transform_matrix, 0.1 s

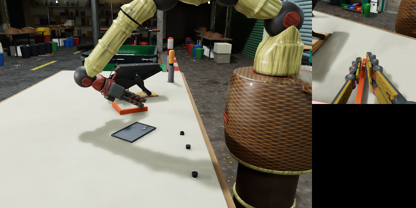R 561 -120 50, -70 -50 -50, -59 81 1, 13. Base. Camera 461 969 400, 2 -95 -31, -100 -3 1
matrix: -0.402 -0.587 -0.703 0.561 -0.301 0.810 -0.504 -0.120 0.865 0.009 -0.502 0.050; gripper: 0.013
base: 0.000 0.000 0.000

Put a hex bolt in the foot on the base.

matrix: -0.248 -0.586 -0.772 0.562 -0.181 0.811 -0.557 -0.118 0.952 0.001 -0.307 0.045
